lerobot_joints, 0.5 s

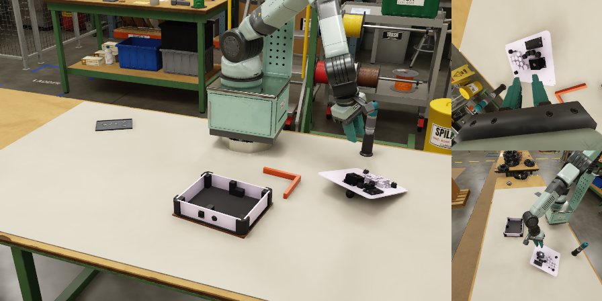R joints -69 45 -32 94 53 60 135, 286 416 225, -28 25 -93, 79 -49 -37, 24. Camera 1645 509 829, -84 -31 -45, -34 94 0
{"j1.pos": -69.4, "j2.pos": 44.8, "j3.pos": -31.5, "j4.pos": 94.1, "j5.pos": 52.7, "j6.pos": 60.4, "j7.pos": 135.0, "grip.pos": 26}

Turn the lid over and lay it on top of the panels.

{"j1.pos": -52.0, "j2.pos": 51.4, "j3.pos": -21.7, "j4.pos": 89.8, "j5.pos": 63.9, "j6.pos": 73.8, "j7.pos": 122.5, "grip.pos": 26}
